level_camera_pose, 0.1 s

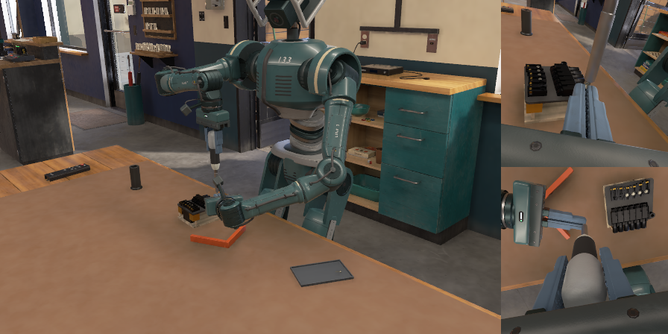R -124 443 1462, 1 100 0, -65 0 76, 35. L -120 605 1452, -26 15 95, 96 0 27, 2. Base. Camera 722, -1 33 94, 100 3 0
R469611615501600500435500576035 L470651613474515595596500527002 B500500500

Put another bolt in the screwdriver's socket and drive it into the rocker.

R469612616501600500435500576000 L470651613474515595596500527000
